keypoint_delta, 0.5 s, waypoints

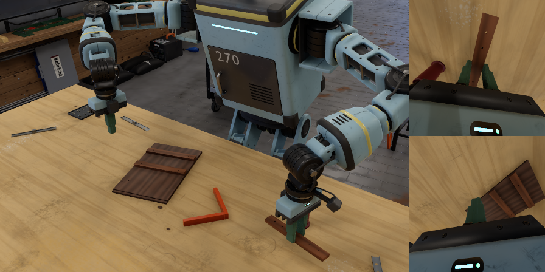R -325 682 1250, 0 100 0, 77 0 64, 0. L 203 747 806, 0 100 0, -78 0 -63, 25. Base. Camera 836, -2 50 87, 100 3 0

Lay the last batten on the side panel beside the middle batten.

R500500500497500497503500503 L401500552516500525486500474 B500500500
